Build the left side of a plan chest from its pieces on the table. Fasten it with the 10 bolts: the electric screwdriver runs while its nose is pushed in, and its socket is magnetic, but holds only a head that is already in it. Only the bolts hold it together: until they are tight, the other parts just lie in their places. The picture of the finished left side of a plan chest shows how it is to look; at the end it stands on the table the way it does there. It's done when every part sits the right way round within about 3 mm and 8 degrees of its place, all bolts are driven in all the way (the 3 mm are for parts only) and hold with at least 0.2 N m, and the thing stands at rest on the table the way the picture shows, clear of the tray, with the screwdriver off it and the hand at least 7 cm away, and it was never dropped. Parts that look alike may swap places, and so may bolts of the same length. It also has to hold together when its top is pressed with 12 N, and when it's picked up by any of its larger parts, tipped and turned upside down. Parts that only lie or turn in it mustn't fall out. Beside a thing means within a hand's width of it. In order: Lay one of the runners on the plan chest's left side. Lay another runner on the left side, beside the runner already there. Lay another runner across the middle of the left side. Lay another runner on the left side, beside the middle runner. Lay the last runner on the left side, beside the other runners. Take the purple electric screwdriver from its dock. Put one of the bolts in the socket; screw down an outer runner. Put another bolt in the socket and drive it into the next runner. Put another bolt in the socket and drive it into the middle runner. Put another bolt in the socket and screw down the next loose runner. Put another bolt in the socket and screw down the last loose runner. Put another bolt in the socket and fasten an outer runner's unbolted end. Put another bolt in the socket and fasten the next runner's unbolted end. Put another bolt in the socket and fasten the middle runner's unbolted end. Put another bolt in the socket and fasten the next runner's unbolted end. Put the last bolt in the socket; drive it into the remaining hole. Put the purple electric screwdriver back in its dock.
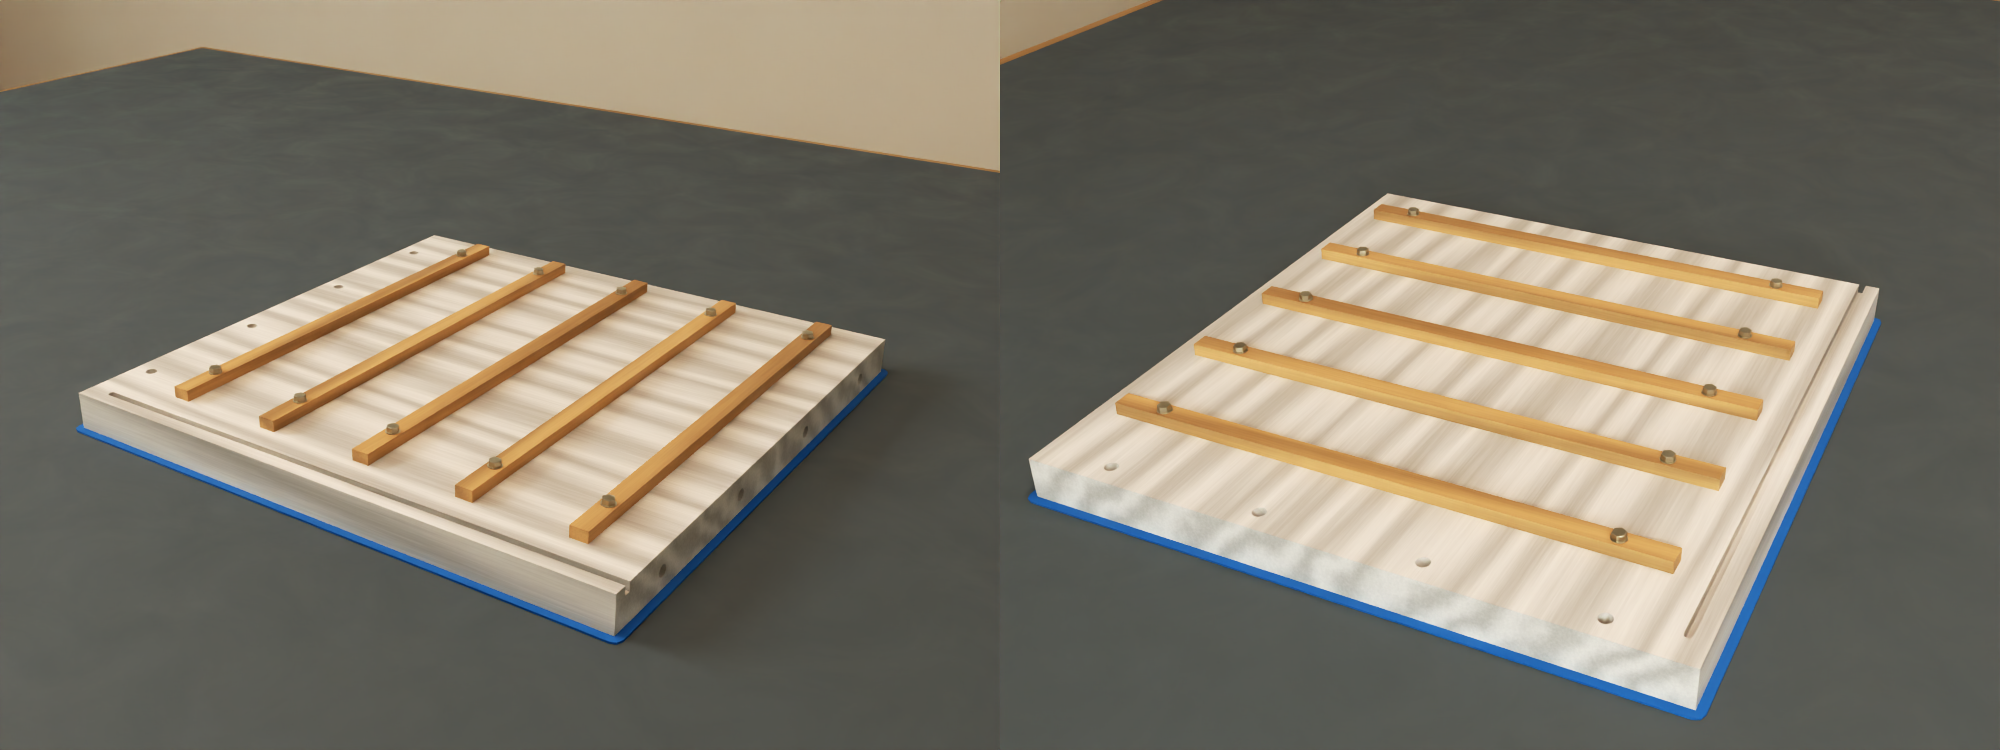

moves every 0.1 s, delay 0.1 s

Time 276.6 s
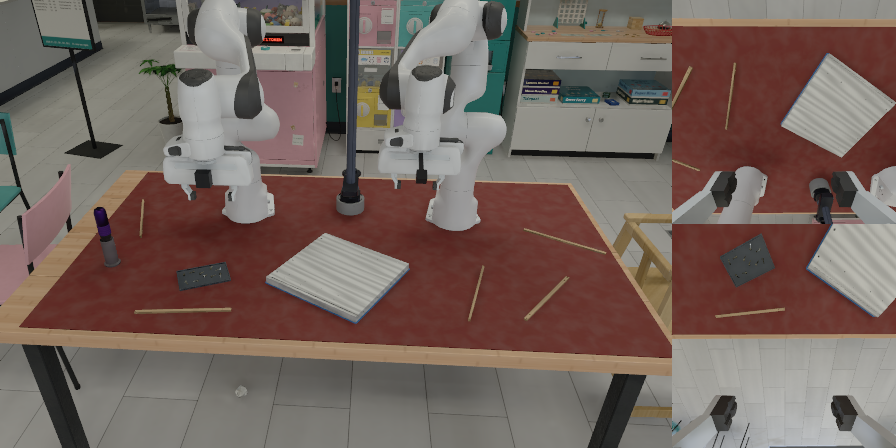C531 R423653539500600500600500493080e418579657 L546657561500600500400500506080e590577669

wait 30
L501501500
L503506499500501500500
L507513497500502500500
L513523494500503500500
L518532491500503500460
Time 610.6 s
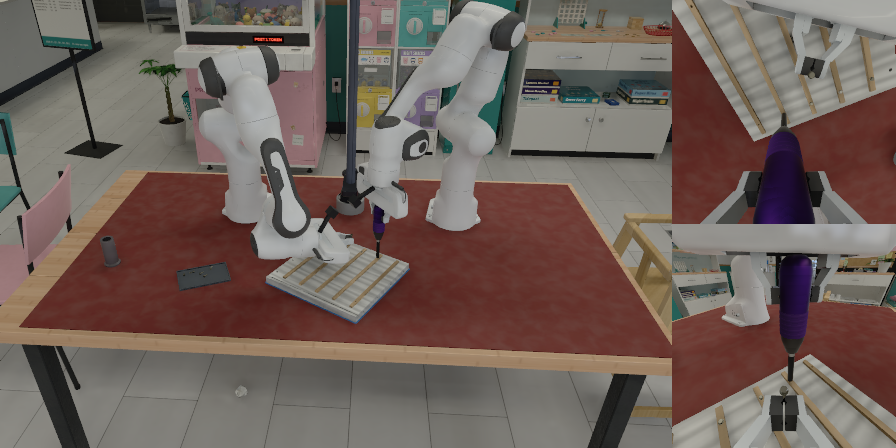C531 R507715593592516536536500407001e431600622 L527701598497600498447500585035e601577656

L500505501
hold
hold
hold
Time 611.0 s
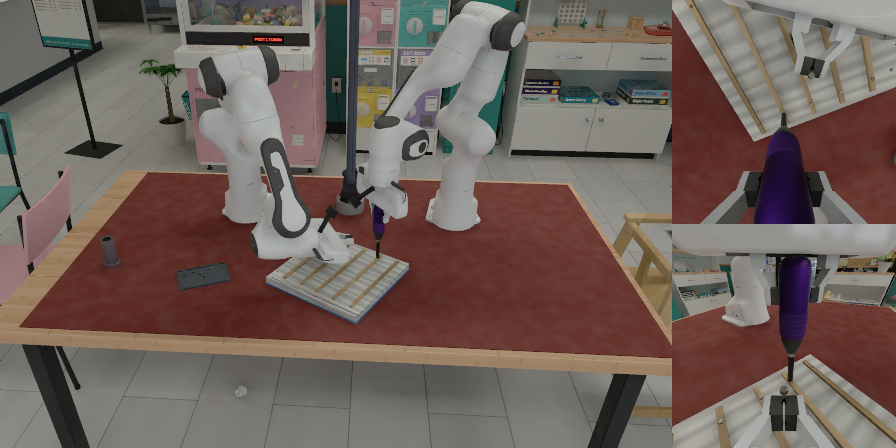C531 R507715593592516536536500407001e431600622 L527701598497600498447500585035e601577656

hold
L501504500
L501505500
hold
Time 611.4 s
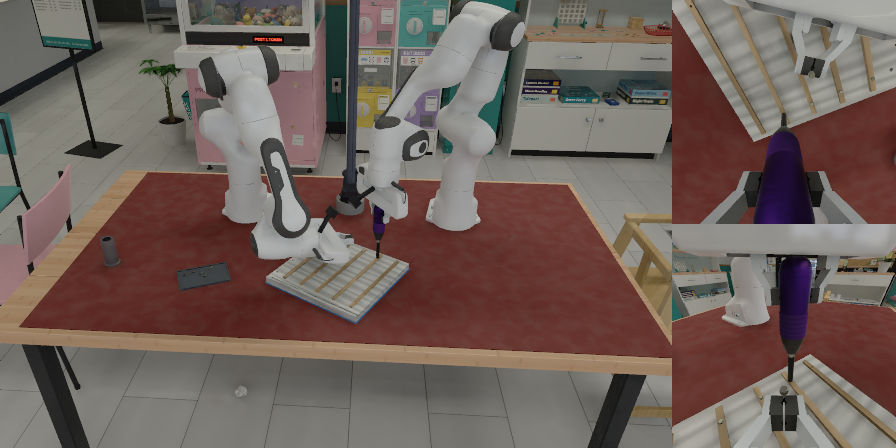C531 R507715593592516536536500407001e431600622 L528701598497600498447500585035e601577656

hold
hold
hold
hold
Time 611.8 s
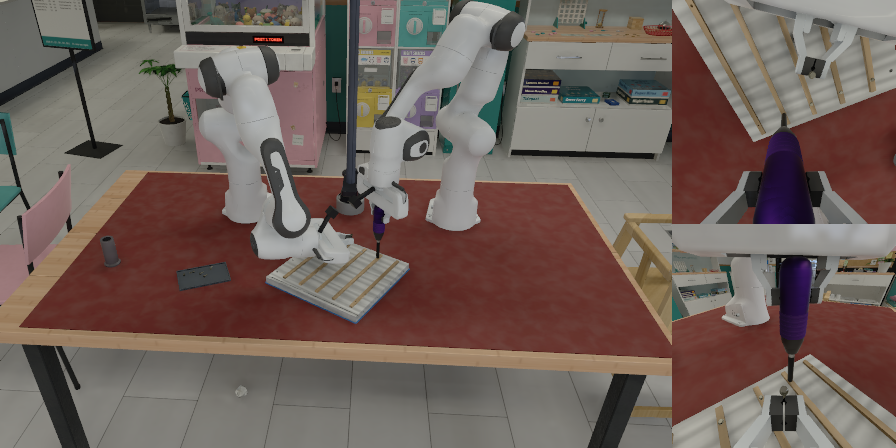C531 R507715593592516536536500407001e431600622 L528701598497600498447500585035e601577656

hold
hold
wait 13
L501503500
L501499500
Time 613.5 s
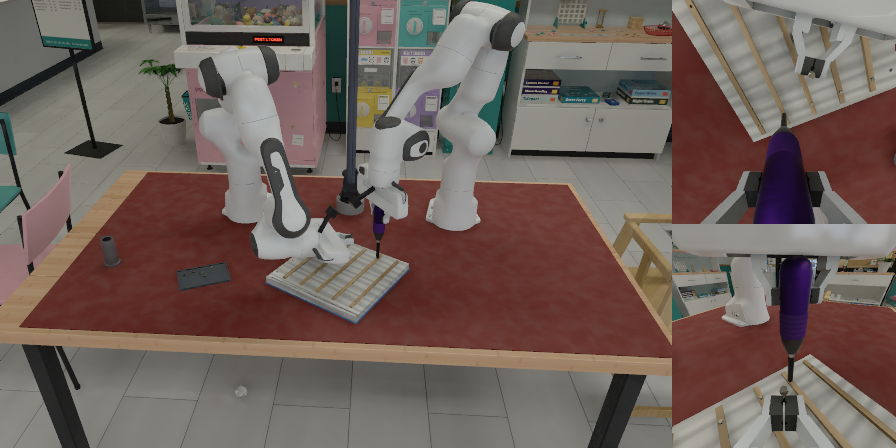C531 R507715593592516536536500407001e431600622 L528701598497600498447500585035e601577656

L500492500
L500485500
L498474499e521502505
L494463497
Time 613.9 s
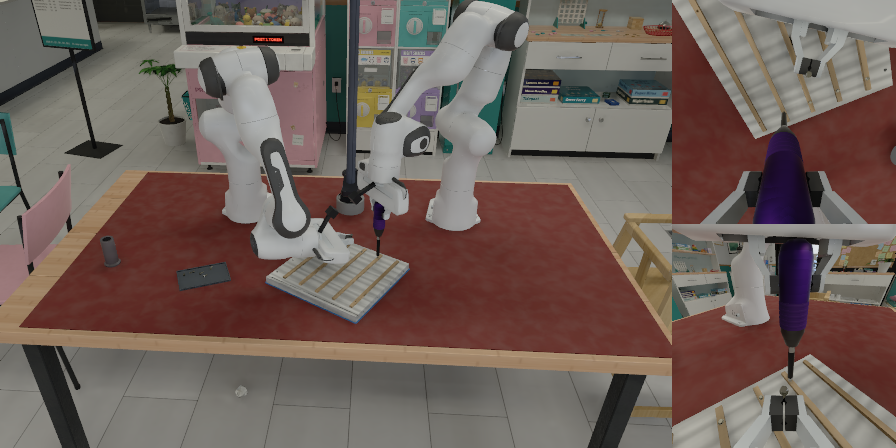C531 R507715593592516536536501407001e431600622 L528697598496600498447500585035e604577658

L488457497
L483453496
L478455495
L472462494
